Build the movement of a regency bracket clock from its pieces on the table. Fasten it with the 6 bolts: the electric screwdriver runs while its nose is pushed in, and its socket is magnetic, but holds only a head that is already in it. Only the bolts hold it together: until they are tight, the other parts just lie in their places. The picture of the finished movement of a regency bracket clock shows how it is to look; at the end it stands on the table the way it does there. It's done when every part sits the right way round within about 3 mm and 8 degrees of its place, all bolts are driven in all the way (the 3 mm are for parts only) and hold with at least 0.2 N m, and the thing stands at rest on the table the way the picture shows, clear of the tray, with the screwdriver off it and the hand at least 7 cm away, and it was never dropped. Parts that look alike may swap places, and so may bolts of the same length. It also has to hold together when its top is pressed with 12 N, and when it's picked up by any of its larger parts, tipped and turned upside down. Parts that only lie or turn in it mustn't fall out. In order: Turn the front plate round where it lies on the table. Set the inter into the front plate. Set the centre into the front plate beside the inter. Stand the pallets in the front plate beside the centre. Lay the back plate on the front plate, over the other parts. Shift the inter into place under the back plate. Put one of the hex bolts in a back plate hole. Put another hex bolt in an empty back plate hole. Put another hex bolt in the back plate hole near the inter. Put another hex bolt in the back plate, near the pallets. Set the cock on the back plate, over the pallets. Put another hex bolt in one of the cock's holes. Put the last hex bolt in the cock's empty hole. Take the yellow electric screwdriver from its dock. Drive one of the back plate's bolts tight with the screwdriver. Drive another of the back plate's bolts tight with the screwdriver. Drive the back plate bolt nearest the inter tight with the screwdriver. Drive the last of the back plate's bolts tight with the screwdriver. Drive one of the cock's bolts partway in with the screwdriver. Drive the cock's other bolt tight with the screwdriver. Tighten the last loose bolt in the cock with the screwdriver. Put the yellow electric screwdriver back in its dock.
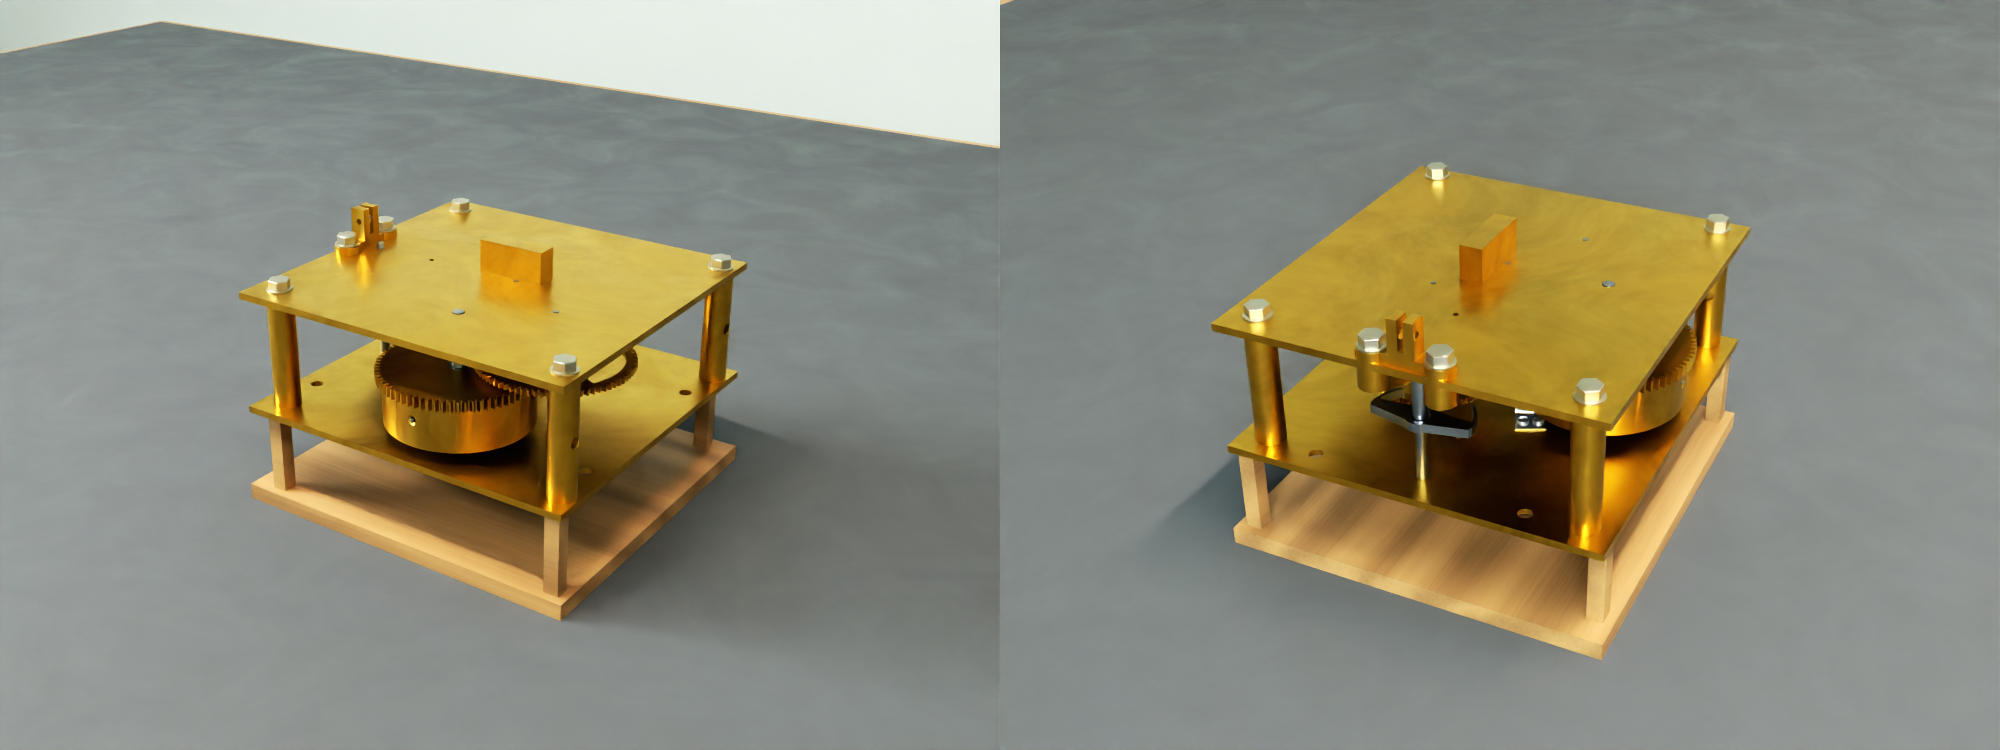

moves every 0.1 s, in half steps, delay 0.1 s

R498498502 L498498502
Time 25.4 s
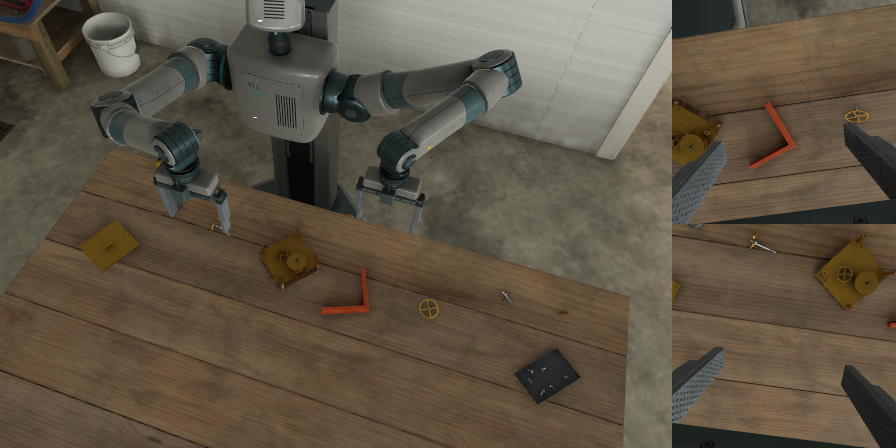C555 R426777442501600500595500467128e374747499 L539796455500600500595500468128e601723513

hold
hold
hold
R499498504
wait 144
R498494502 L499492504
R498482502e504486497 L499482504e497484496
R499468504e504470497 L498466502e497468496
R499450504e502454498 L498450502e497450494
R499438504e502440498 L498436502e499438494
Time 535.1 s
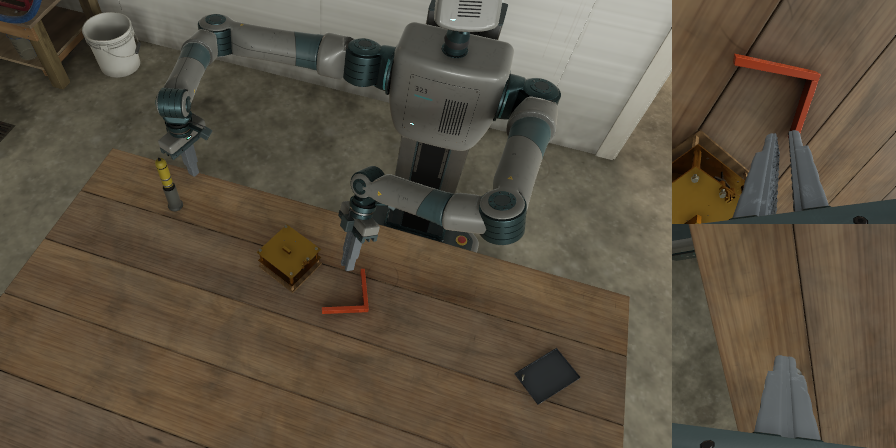C555 R406815510500600499441499419000e422759593 L518836444484591462541471414012e601751430

L637494442475546468500
L635494441477544468500e589452485
L634498443477544468500
L634500443479544465500
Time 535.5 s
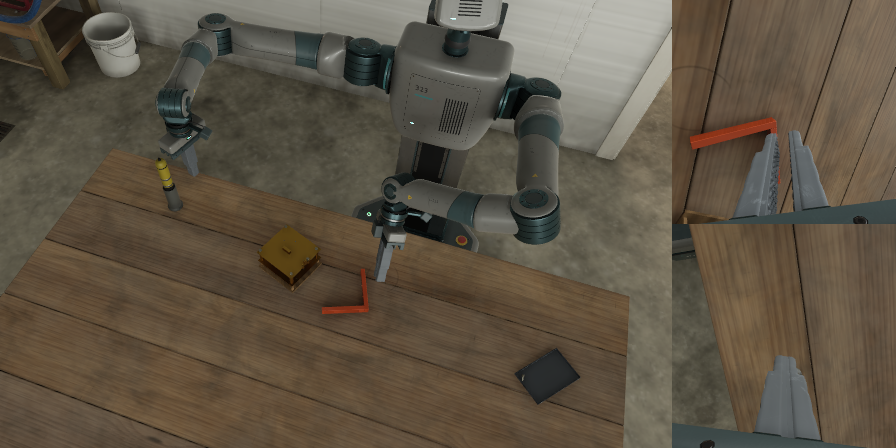C555 R406816510500600499441500419000e422759593 L540835435487587453511454412012e616744426

L632504447479544465500
L630506448479542463500e581466498
L630508446479542463500
L631510442478542461500e590486501
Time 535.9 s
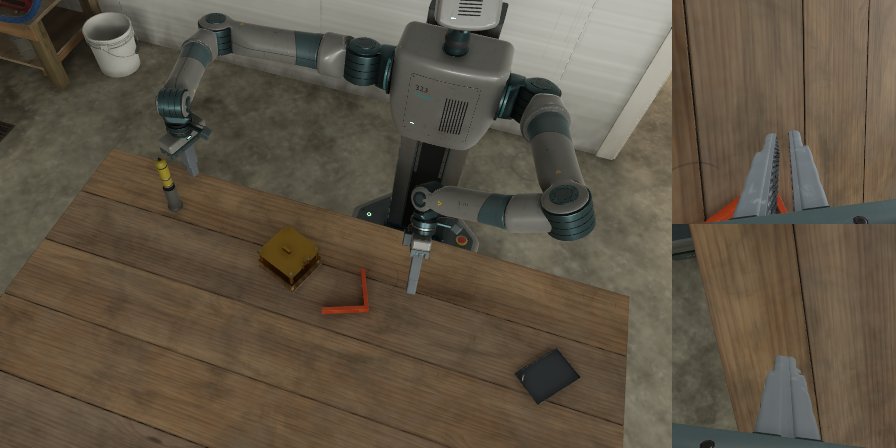C555 R406816510500600499441500419000e422759593 L561836426491583445481445419012e631738425

L631510440480542461500e615520496
L630514438480540459500e636552496
L630516436479540457500e649574503
Re499502496 L630518436479542455500e654582515
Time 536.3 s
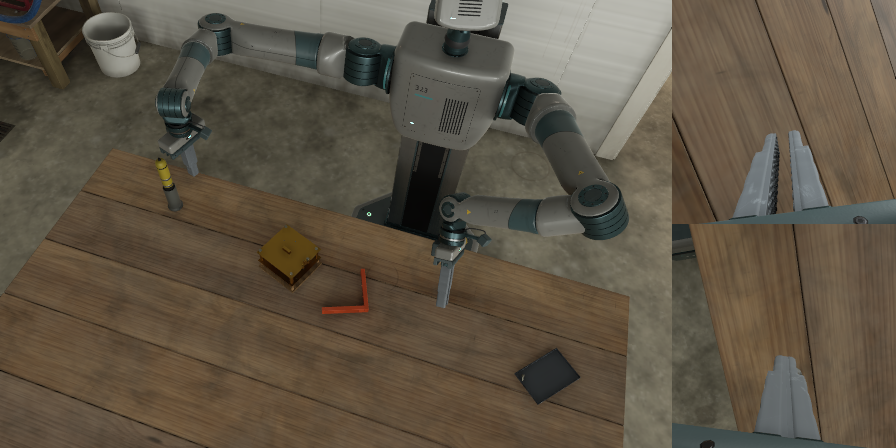C555 R406815510500600499441500419000e422759593 L581837416494578438451444434012e648738425

L630520434479542453500e656582524
L629522432480542451500e652582535
L629532432479542447500e643584545
Re499496496 L625534431479544445500e635580553
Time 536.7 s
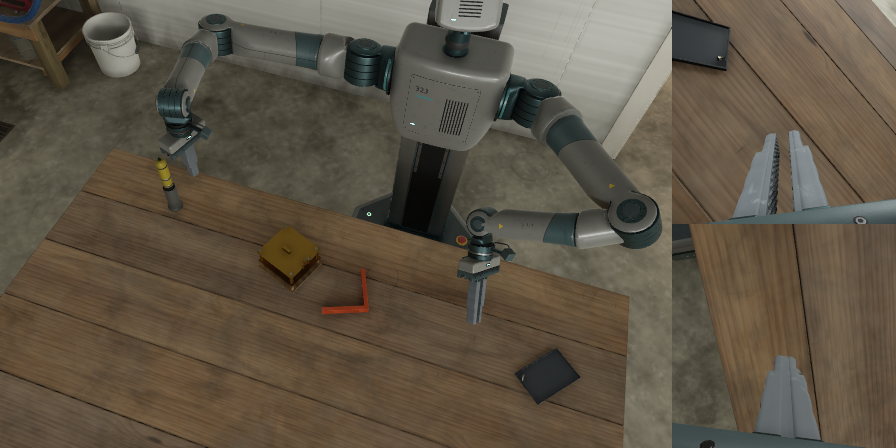C555 R406816510500600499441500419000e422760593 L601841406497572431425453454012e673751428

L619538432479544443500e619580556
Re499490496 L611538433478542441500e605576557
L596540440481538445500e581572551
Re499488496 L578536450482532451500e559558543
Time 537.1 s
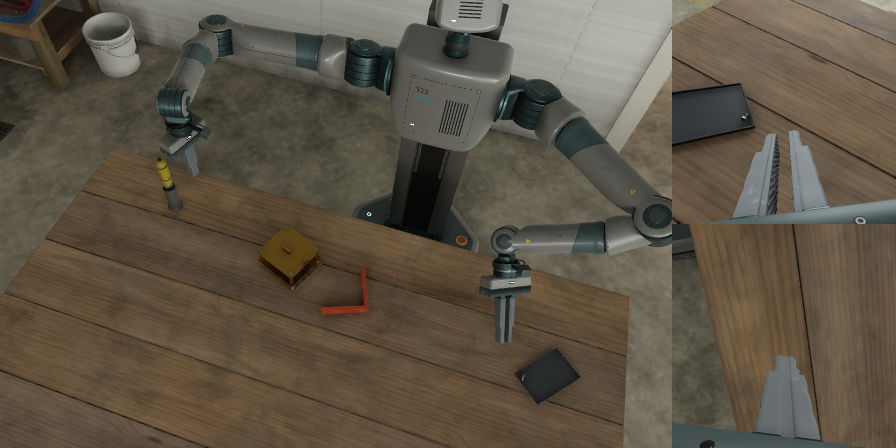C555 R406816510500600499441499419000e422761593 L620848395501565424405476478012e694764436

L559538456486524462500
L542544457491516477500
L530546457496508489500
L519546462
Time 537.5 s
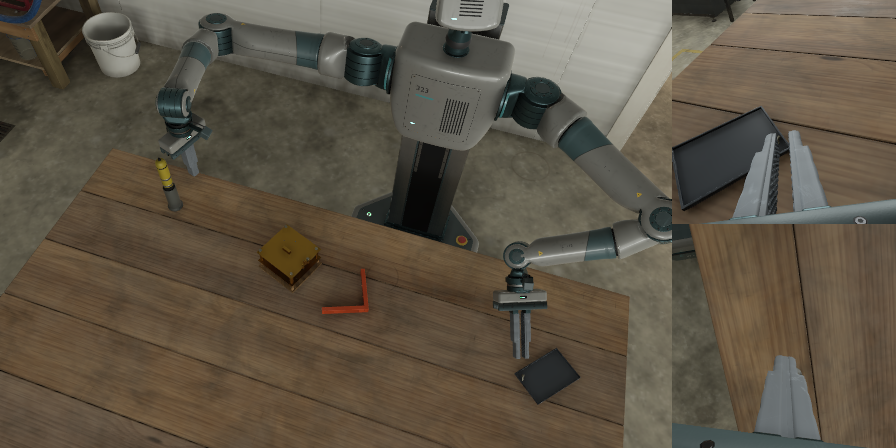C555 R406815510500600499441500419000e422759593 L630854387504558418400498494012e701771442

L509532474
L504520487
hold
hold
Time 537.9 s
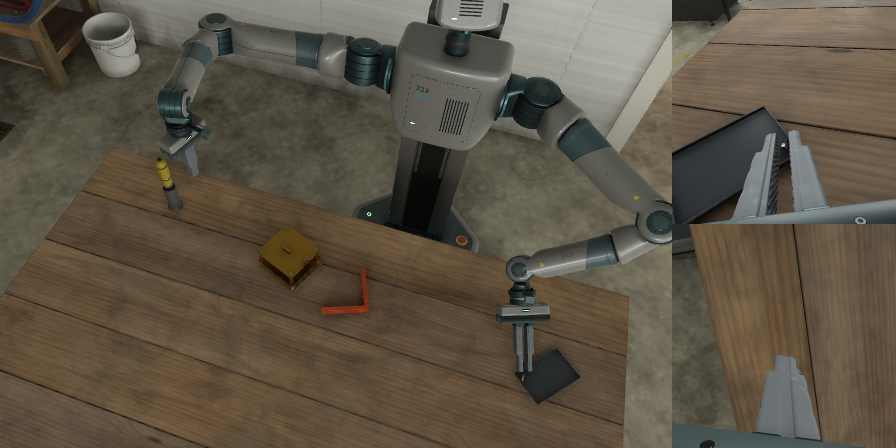C555 R406816510500600499441500419000e422759593 L633860382504557418400500495012e701774442

hold
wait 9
L502500498500504500500
L501502496500512500500
L502506491500522500500e533502524
